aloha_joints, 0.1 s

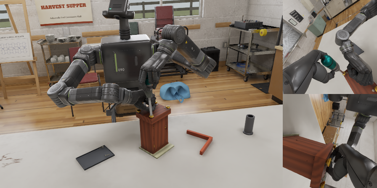R joints 72 24 -66 87 122 -60 -130, 474 86 197, 37 79 -50, -91 42 -1, 0, tips 17 39 105, 19 56 107, 7 44 68, -10 41 60, -22 40 55. L joints 87 25 -47 89 81 -89 -3, 530 57 330, 4 -3 -100, -50 86 -5, 23, tips 15 -31 123, 23 -71 125, 6 -66 123, -10 -40 63, -21 -39 57. Torso joints 246. Base. Camera 1331 -71 654, -91 10 -40, 13 99 -5
[1.515, 0.442, -0.826, 1.548, 1.408, -1.553, -0.051, 0.24, 0.015, -0.031, 0.123, 0.023, -0.071, 0.125, 0.006, -0.066, 0.123, -0.010, -0.040, 0.063, -0.021, -0.039, 0.057, 1.259, 0.424, -1.156, 1.524, 2.125, -1.052, -2.275, 0.00, 0.017, 0.039, 0.105, 0.019, 0.056, 0.107, 0.007, 0.044, 0.068, -0.010, 0.041, 0.060, -0.022, 0.040, 0.055, 0.246, 0.000, 0.000, 0.000]

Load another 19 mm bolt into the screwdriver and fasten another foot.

[1.516, 0.441, -0.826, 1.546, 1.409, -1.553, -0.052, 0.07, 0.016, -0.044, 0.119, 0.022, -0.059, 0.123, 0.006, -0.061, 0.122, -0.010, -0.040, 0.060, -0.021, -0.039, 0.055, 1.252, 0.424, -1.159, 1.520, 2.122, -1.053, -2.281, 0.00, 0.018, 0.040, 0.105, 0.019, 0.055, 0.106, 0.007, 0.044, 0.068, -0.010, 0.041, 0.060, -0.022, 0.040, 0.055, 0.246, 0.000, 0.000, 0.000]
